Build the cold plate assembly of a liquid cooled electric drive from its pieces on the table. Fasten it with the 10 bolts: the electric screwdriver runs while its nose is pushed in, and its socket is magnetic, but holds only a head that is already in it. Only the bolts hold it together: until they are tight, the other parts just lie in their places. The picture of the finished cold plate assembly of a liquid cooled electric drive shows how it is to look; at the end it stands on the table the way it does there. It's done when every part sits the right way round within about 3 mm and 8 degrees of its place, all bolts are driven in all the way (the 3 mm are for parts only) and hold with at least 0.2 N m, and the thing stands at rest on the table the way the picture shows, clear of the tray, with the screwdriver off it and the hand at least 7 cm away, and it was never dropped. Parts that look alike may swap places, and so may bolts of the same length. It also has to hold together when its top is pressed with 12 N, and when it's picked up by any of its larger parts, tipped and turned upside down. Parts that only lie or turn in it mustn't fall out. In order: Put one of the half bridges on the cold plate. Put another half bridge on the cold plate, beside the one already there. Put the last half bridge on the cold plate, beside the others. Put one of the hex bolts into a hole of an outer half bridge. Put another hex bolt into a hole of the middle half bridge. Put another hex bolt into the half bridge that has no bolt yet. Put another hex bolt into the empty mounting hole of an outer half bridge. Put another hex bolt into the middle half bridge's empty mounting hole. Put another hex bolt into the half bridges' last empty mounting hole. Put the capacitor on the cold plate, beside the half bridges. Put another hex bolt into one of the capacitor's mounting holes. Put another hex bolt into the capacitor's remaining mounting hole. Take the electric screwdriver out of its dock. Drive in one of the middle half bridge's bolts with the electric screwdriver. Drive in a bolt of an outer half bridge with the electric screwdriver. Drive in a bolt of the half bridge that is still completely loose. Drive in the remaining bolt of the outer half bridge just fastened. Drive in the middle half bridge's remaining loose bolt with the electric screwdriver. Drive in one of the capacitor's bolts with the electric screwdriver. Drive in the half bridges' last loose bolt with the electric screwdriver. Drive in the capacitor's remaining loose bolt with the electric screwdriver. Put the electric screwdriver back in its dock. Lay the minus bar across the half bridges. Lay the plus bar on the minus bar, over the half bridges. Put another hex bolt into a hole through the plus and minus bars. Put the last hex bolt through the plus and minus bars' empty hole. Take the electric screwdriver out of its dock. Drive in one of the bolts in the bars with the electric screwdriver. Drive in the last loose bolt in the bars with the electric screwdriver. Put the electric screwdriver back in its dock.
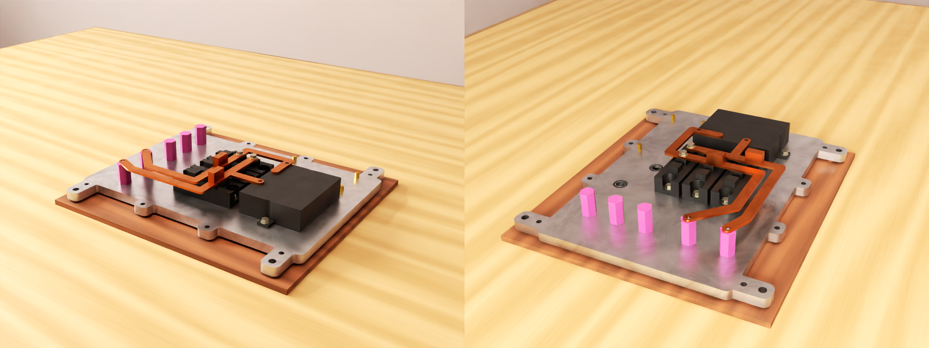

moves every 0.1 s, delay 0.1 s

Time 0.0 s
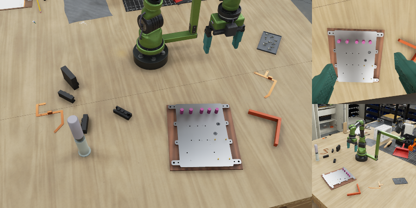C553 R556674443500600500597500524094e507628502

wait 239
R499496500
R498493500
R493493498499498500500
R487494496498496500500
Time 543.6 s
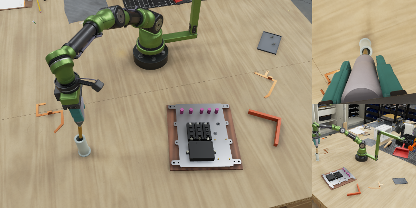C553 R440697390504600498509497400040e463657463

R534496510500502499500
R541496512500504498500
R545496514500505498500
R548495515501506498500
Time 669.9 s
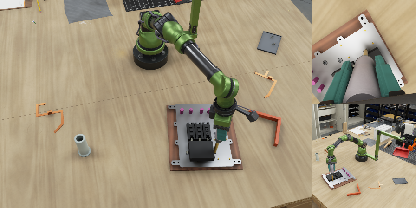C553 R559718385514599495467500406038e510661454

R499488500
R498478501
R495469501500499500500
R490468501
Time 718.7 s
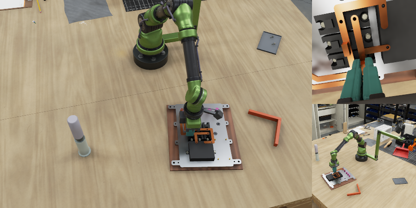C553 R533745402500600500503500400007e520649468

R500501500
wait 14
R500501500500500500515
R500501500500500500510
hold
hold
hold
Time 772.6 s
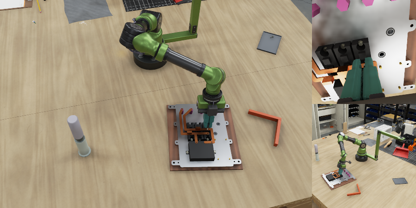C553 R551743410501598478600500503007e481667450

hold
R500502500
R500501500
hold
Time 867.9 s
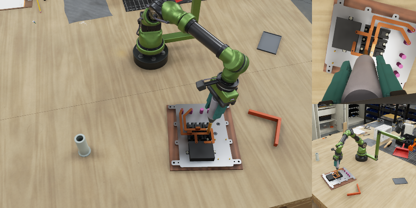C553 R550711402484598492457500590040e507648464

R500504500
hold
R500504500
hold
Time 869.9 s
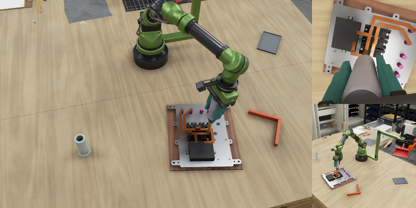C553 R550712402484598492457500590040e507648464

hold
hold
hold
hold
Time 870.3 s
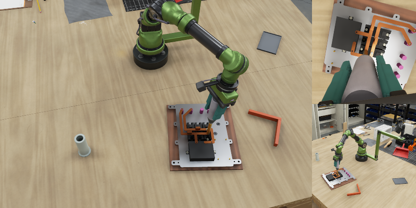C553 R550712402484598492457500590040e507648464

R500504500
hold
hold
hold
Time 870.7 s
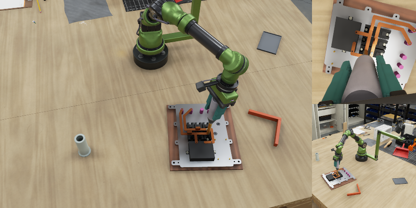C553 R550712402484598492457500590040e507649463

hold
hold
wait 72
R500503501
R500499501
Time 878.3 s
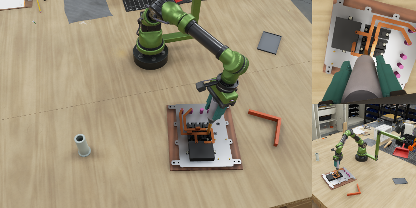C553 R550712402484598492457500590040e507649463

R500494500
R500485500
R499474500
R493468499
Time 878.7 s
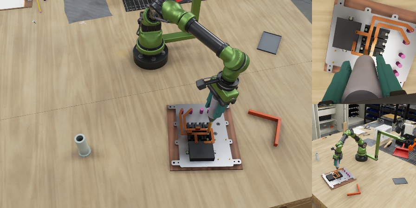C553 R550708402484599493457500590040e507648464

R486468498
R476471497499499500500
R467477497499498501500
R457486495500498501500
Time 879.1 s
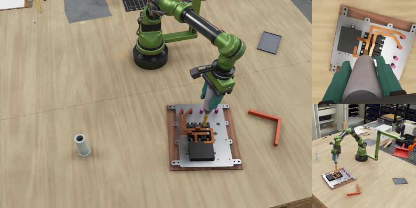C553 R540694401484598492456501590040e504643469

R450491494500498501500e474491509
R445495493500498501500
R444496494500498501500
R444496494500498501500
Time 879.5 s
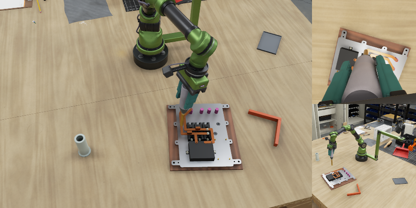C553 R518692398484598491453500588040e493639473

R445496495500498501500
R445498495500497501500
R444501496500497501500
R444501495500498501500
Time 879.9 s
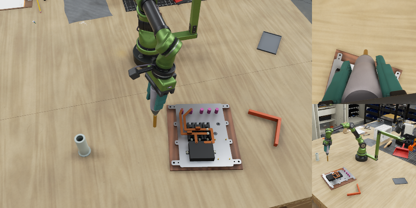C553 R493692396483598491449499586040e484637477

R445502495500498501500
R444503494500498501500
R444504493499498501500e478507498
R444505493499498501500
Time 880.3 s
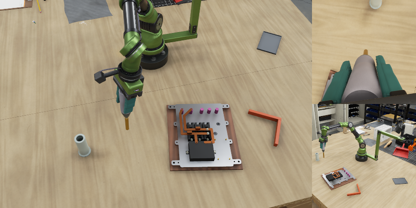C553 R472693394482598490447499585040e479638478

R445506494500498501500
R449505494500498501500
R454505494
R459503494500499501500
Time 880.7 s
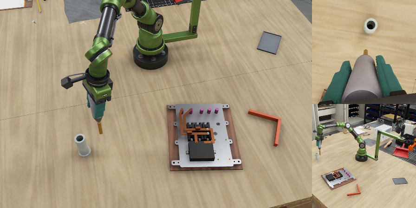C553 R447696391482598489445499583040e468644474

R464501494500499501500
R473500494
R482500495
R489499496
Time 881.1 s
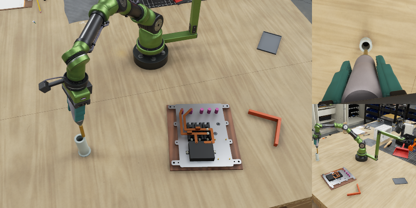C553 R436697389482598489444498583040e465648471

R493498497
R496499499
R499499500
hold
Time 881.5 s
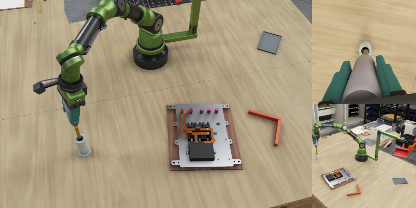C553 R433697388481598489444498583040e464651469

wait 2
R500499500
R500502500
R499506500
R499510499500500499500
R499514499500500498500
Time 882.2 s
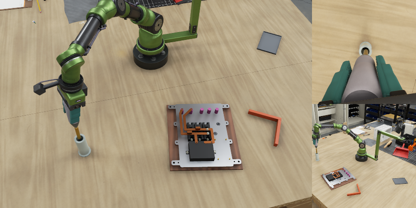C553 R433699388481598489444498583040e463651469

R500518500
R499522500500500499500
R498525499501500499500
R498526498501500498500
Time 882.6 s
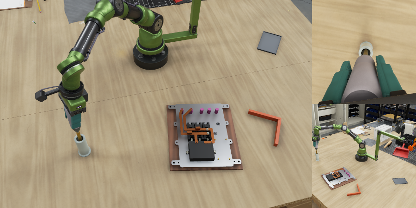C553 R433706388483598489444499583040e461652469

R498525499
R498522500500500499500e490507500
R499517501500500499500
R500511500
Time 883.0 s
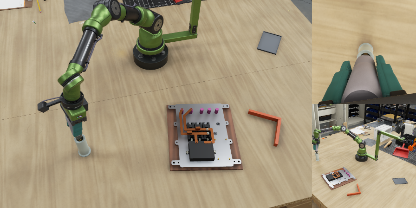C553 R432717387485598490444500583040e458655468

R500506500
R500502500
hold
hold
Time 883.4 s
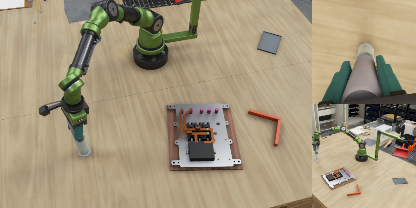C553 R432721387486599490444500583040e457656468

hold
hold
R500501500500500500531
hold
R499500500
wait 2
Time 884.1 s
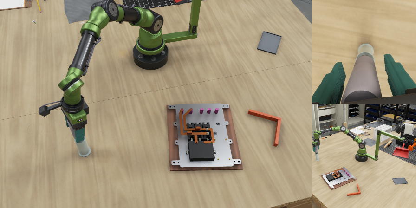C553 R431721387486599490444500583071e457656468

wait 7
R501500500500500500505
R503499502
R506497504500500500507
R510495508
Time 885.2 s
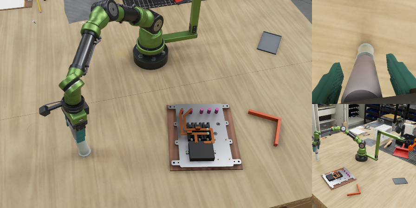C553 R432721388486599490444500583078e457655469

R515493511500500500509
R520491514e513479513
R523490515500500500505e519477513
R522490514
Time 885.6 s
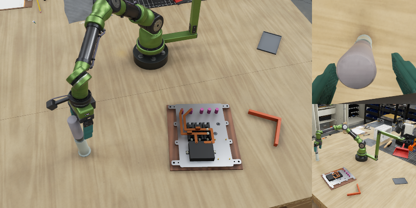C553 R439718393486599490444500583091e462647475

R519491512
R513494509
R508496506
R503498503
